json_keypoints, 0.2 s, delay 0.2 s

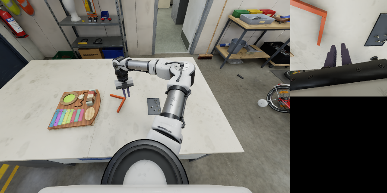R 704 124 109, -29 -10 -95, 29 -96 1, 13. Base. Head 0 52. Camera 245 0 685, 62 0 -79, 0 -100 0
{"arm": {"points": [739.8, 135.2, 223.1, 699.5, 139.6, 108.9, 709.3, 107.7, 109.1]}, "base": [0.0, 0.0, 0.000], "head": [-0.001, 0.907]}

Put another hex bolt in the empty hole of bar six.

{"arm": {"points": [737.4, 128.8, 224.9, 699.1, 134.5, 110.1, 709.4, 102.8, 109.9]}, "base": [0.1, 0.0, 0.000], "head": [-0.002, 0.907]}
